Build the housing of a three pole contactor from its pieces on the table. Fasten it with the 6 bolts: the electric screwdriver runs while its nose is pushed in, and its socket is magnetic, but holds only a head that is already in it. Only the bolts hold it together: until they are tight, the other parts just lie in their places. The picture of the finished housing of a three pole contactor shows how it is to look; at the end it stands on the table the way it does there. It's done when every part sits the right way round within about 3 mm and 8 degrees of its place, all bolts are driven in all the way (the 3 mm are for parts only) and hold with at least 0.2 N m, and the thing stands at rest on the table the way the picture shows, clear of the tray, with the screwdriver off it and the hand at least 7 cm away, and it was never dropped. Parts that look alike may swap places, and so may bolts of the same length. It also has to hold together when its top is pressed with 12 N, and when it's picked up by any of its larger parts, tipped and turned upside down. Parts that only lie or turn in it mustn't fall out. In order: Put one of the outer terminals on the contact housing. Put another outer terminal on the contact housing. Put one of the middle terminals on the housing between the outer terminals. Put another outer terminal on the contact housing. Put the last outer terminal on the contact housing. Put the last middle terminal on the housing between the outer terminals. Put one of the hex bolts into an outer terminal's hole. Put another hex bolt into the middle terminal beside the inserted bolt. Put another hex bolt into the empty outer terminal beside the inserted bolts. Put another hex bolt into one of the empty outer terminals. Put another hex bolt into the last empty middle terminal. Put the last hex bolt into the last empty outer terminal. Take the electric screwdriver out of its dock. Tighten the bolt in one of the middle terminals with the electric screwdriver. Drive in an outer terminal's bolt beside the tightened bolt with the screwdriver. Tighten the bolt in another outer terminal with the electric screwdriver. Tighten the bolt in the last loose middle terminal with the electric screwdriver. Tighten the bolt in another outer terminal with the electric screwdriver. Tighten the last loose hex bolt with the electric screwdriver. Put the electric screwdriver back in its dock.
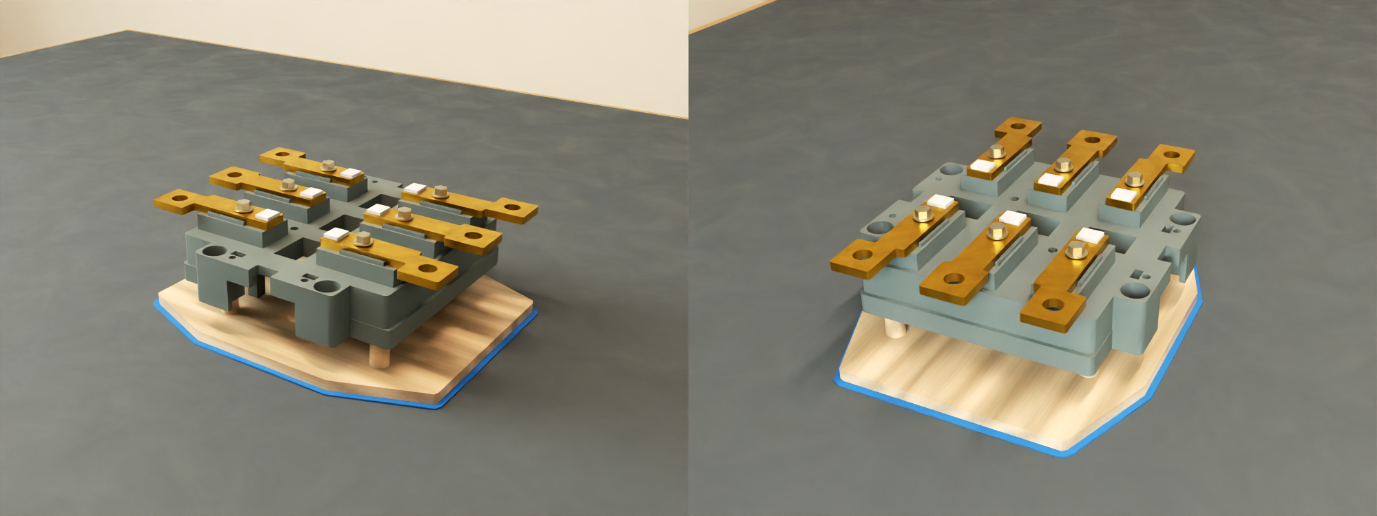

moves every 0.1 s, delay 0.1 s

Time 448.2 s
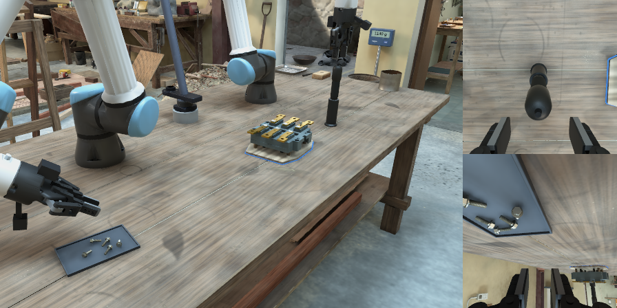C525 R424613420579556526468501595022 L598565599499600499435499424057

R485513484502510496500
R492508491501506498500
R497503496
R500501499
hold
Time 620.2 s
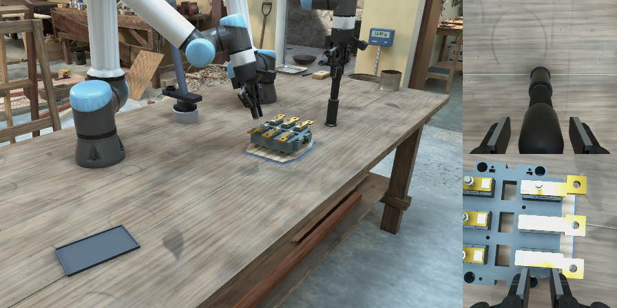C525 R520598543527595482447500415020 L598582599500600500435500424057

R461473490503500508500 L500502500500500500460
R455479488504500509500 L500500500500500500460
R452485488504500509500 L500500500500500500460
R450491487504501509500 L500500500500500499465
R450497488505501509500
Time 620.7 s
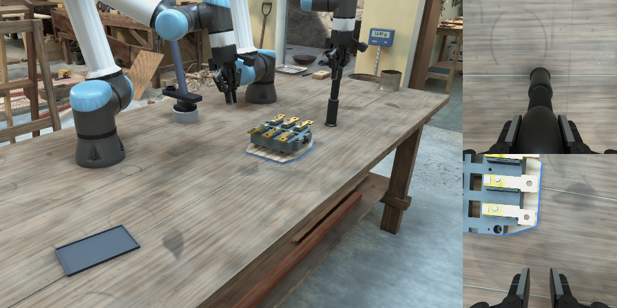C525 R495586537513599490447498415020 L598583599500600500435500424035

R451503488505500508500
R453507488505500508500
R462510490505501507500
R474510493504501505500
R485508497
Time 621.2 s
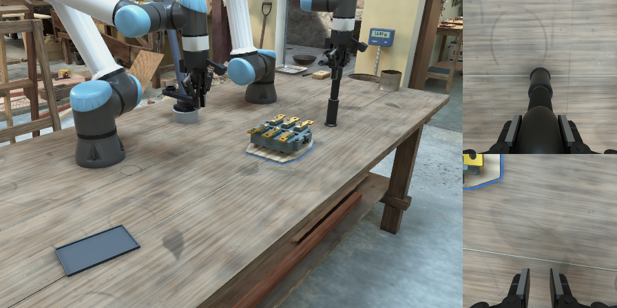C525 R474590532503600499447501415020 L598583599500600500435500424035

hold
hold
R500500499500500501500
hold
R500500500
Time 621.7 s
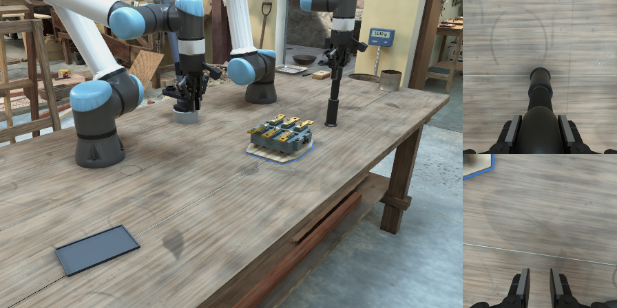C525 R472591532501600500447500415020 L598583599500600500435500424035

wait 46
L500499500
L500495500
L500488500
L500477500
L501467500
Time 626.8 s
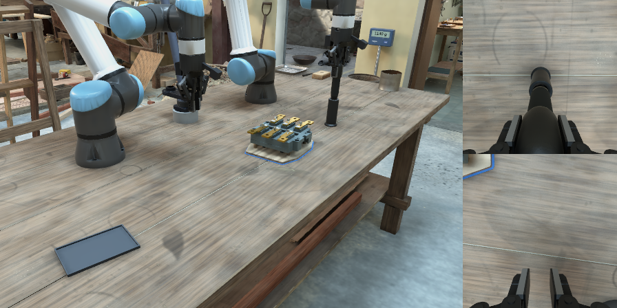C525 R472591532501600499447500415020 L598578599501600500435500424035

L501457500
L500453499
L495453495
L489458489500500501500
L479469479
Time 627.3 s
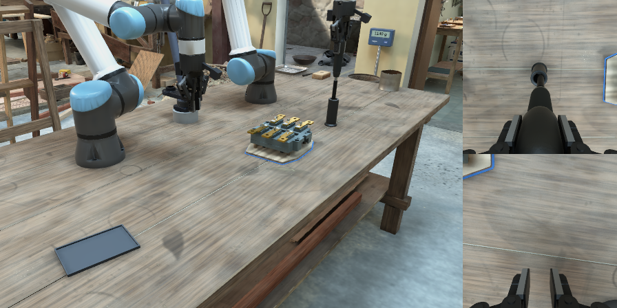C525 R472591532501600499447500415020 L596555597501600500435500424035

L470479471
L466488467
L464493465
L464497465
L463499463
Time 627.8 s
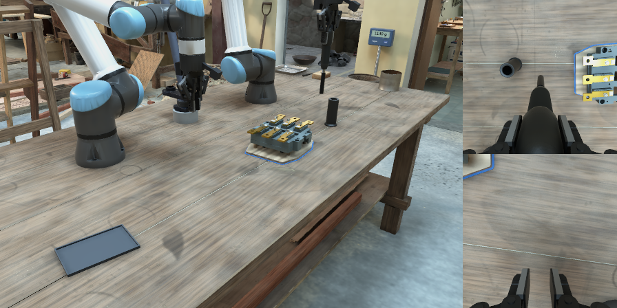C525 R472591532501600499447500415020 L578549581501600500435501424035

L463501462
L464502463
L464505464
L464509465
L467514468
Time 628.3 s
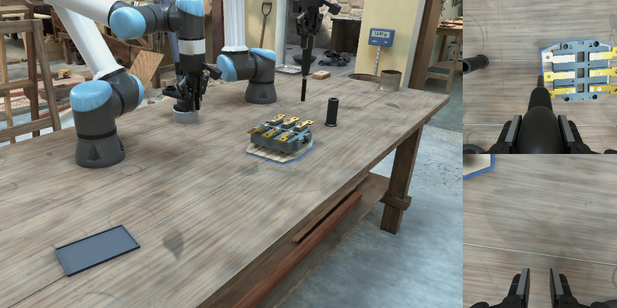C525 R472591532501600499447500415020 L558551561501600501435501424035

L472517473
L480518481500500502500
L491515491
L497510497
hold
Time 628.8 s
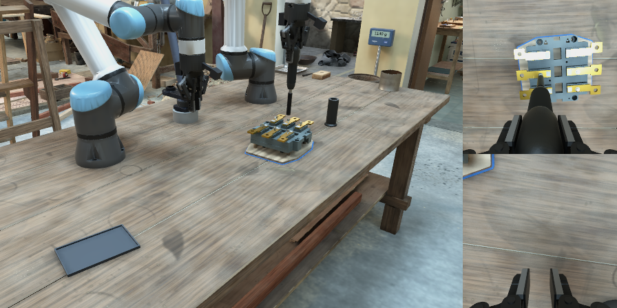C525 R472591532501600499447500415020 L549559553499600501435500424035

L500500500
hold
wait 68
L502500502
L502502502
L501502501
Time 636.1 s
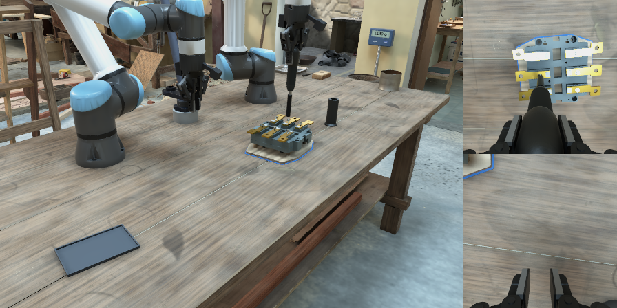C525 R472591532501600499447500415020 L549560554499600501435500424035

L501502500
L501502500
L500503500
L500502500
L500501500
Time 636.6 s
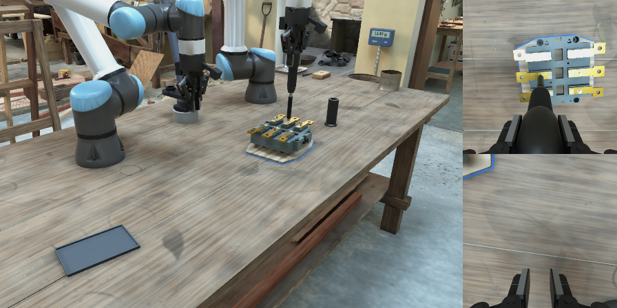C525 R472591532501600499447500415020 L549562554499600501435500424035

L500501500
L500501499
L500502499
L500503500
L499503500500500499500
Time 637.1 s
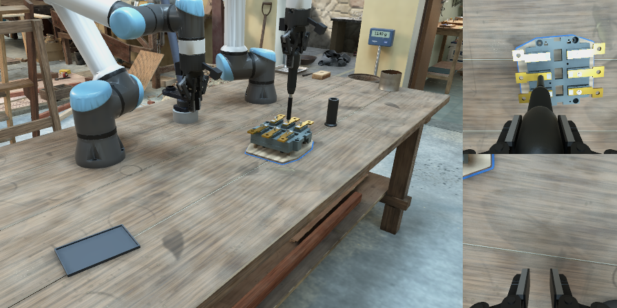C525 R472591532501600499447500415020 L549562553499600500435500424035

L499503500
L500504500
hold
L500504500
L500504500
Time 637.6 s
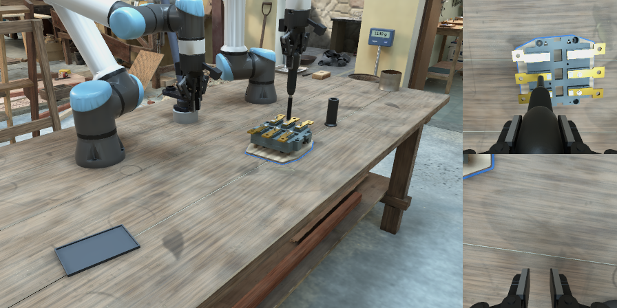C525 R472591532501600499447500415020 L549563553500600500435500424035

L500505500
hold
L500503501
hold
L500503500
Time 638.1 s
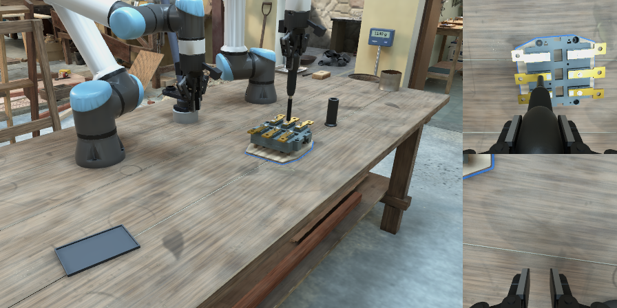C525 R472591532501600499447500415020 L549564553499600500435500424035

hold
L500503500
hold
L501503500
hold
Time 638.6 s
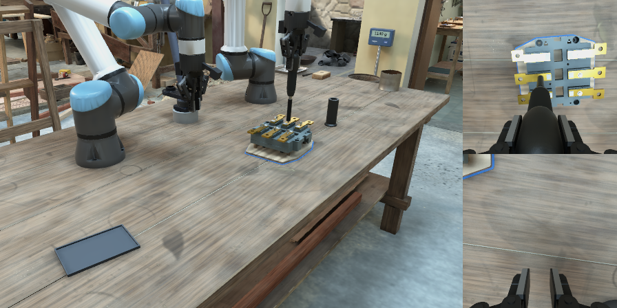C525 R472591532501600499447500415020 L549564553499600500435500424035

L500503500
L500503500
hold
L501504500
hold
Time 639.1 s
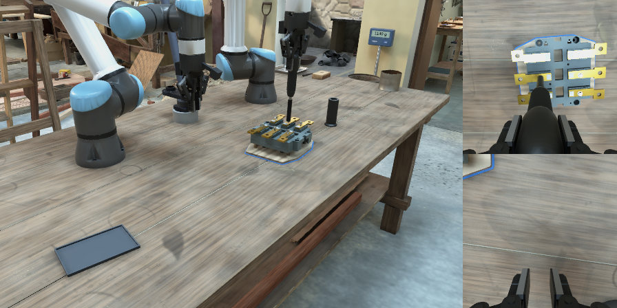C525 R472591532501600499447500415020 L549564553499600501435500424035

hold
hold
L500503501
hold
L501504500
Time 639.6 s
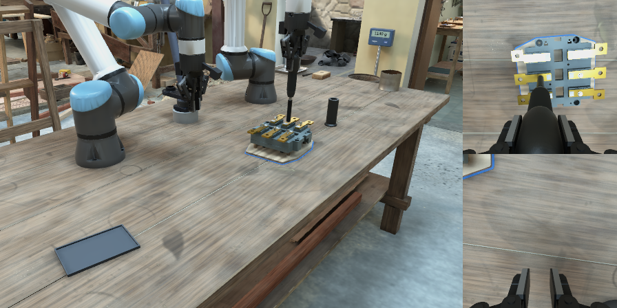C525 R472591532501600499447500415020 L549565553499600500435500424035

hold
hold
L500503500
hold
L500504500
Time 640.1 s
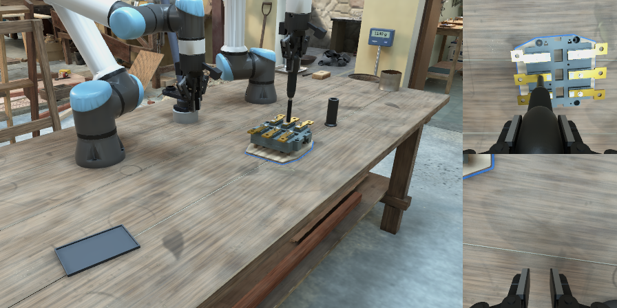C525 R472591532501600499447500415020 L549565553499600501435500424035

hold
hold
hold
L500504500
hold
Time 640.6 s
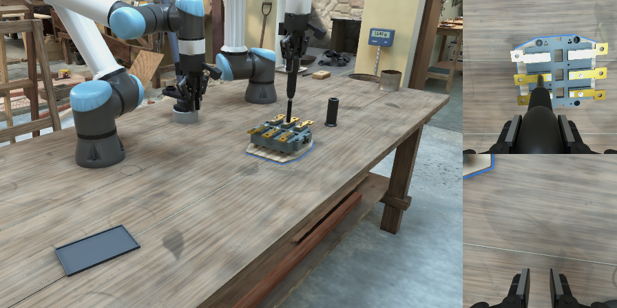C525 R472591532501600499447500415020 L549565553499600501435500424035

L500505500
L501504500
hold
L501505501
hold
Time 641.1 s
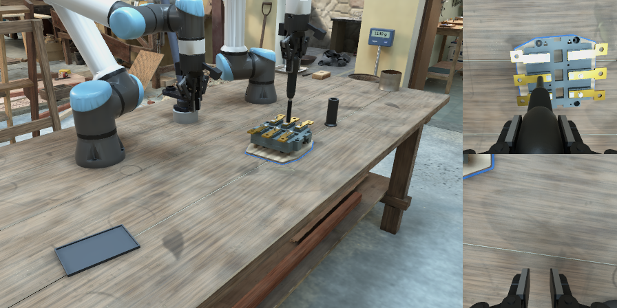C525 R472591532501600499447500415020 L549566553499600500435500424035

hold
hold
hold
hold
hold
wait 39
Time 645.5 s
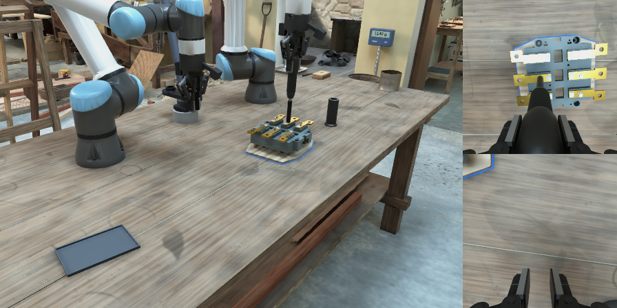C525 R472591532501600499447500415020 L549566553499600500435499424035

hold
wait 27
L500503500
L500500500
L500496500
L500492501
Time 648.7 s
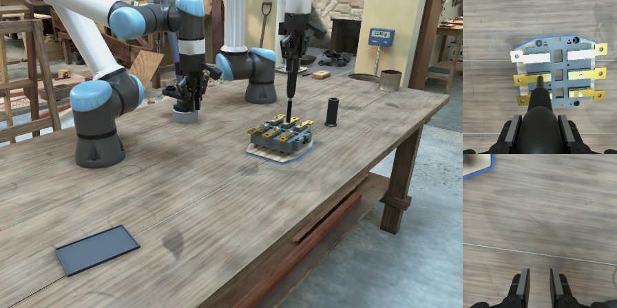C525 R472591532501600499447500415020 L549565553499600500435500424035

L498489502
L495484504
L487487508
L479493513
L479497514
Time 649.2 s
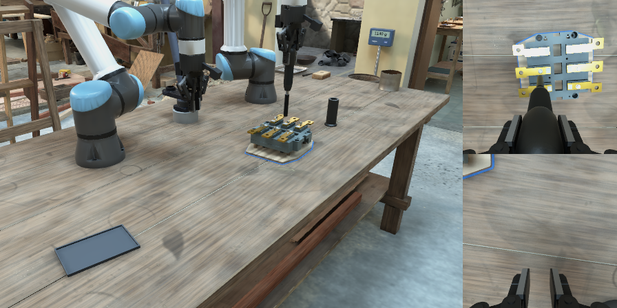C525 R472591532501600499447500415020 L544560557500600500435500424035

L483500511500500499500
L490500507
hold
hold
hold
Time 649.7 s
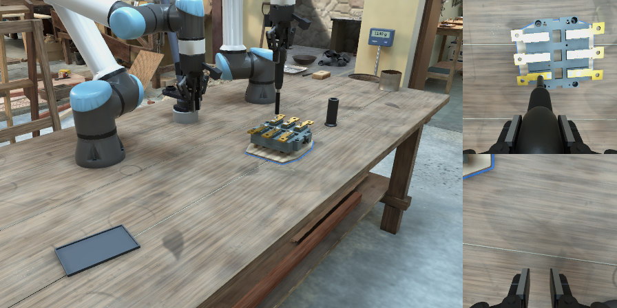C525 R472591532501600499447500415020 L539560560501600500435501424035

L499499500
hold
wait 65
L500501499
L499503498
L499503498
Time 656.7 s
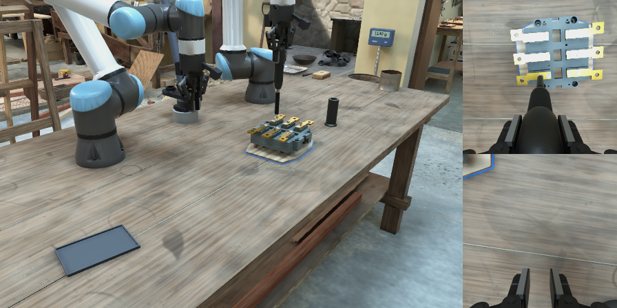C525 R472591532501600499447500415020 L539560560501600500435501424035

L499503500
L500502501
L500501501
L500501500
hold
